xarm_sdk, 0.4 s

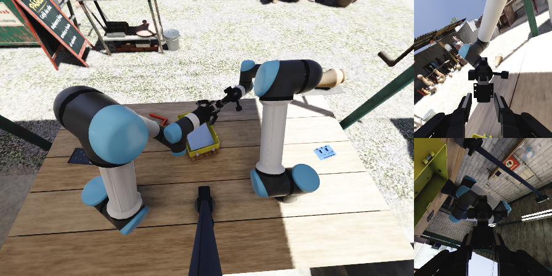R 477 -117 220, -68 69 24, -24 -53 82, 31. L 435 -74 235, 68 -69 -24, -69 -50 -53, 40. Camera -94 -4 847, 50 -3 -87, -6 -100 0
right.set_servo_cartesian([476.6, -116.9, 220.3, 73.4, 31.7, -144.2])
right.set_gripper_position(307)
left.set_servo_cartesian([435.2, -73.6, 235.4, -114.8, -54.5, -114.7])
left.set_gripper_position(394)

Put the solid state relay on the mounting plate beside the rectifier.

right.set_servo_cartesian([476.6, -117.0, 220.4, 73.4, 31.7, -144.2])
right.set_gripper_position(8)
left.set_servo_cartesian([439.3, -79.9, 233.8, -114.9, -54.4, -114.7])
left.set_gripper_position(399)
